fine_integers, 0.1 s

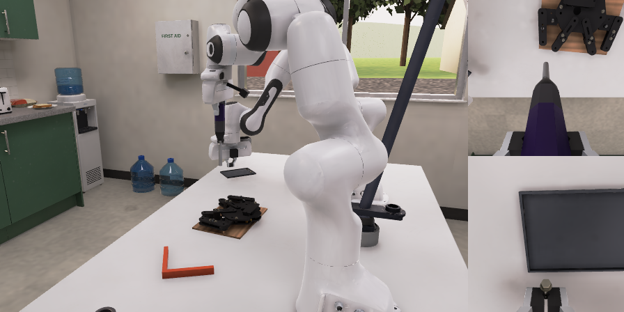R 585 -438 61, 1 0 -100, -75 -66 -1, 3. L 505 -115 358, 2 0 -100, 0 100 0, 34. Camera 18 1080 545, 33 -91 -26, -94 -34 -1
58544,-43754,6088,-28628,12844,-67,276,50459,-11460,35820,28,31227,-36,3362

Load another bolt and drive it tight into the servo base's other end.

58089,-42850,9485,-26992,14913,444,0,50458,-11454,35950,25,31217,-38,2392
